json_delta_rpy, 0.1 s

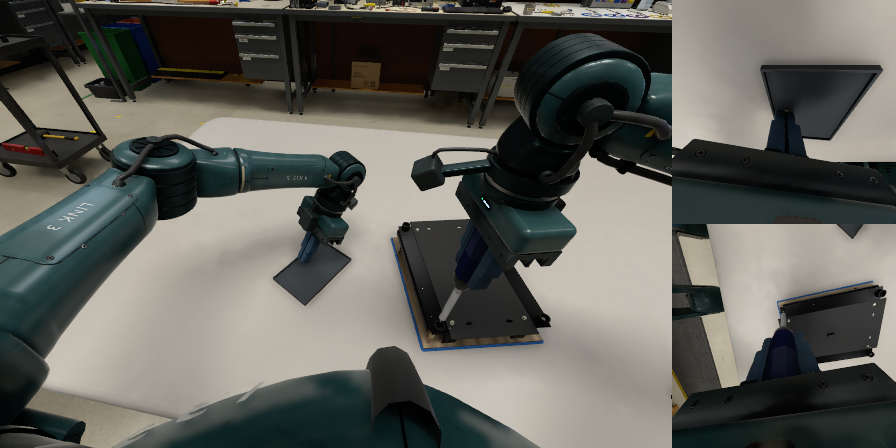R 340 -118 977, -1 -1 -100, 97 26 -1, 29. L 474 148 778, -35 36 -87, -72 -70 0, 2. Base. Head 10 45. Camera 110 14 1258, 70 12 -71, 17 -98 0

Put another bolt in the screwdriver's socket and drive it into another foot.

{"right": {"grip": 0.00}, "left": {"grip": 0.00}}
